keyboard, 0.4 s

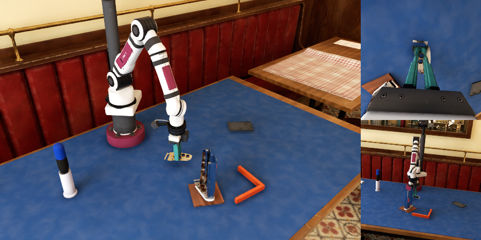R -13 753 961, 1 98 18, 29 -17 94, 13. Camera 804, 0 52 85, 100 0 0

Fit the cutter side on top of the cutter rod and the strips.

> d5 r49 s19 k2 e7 l1 x13
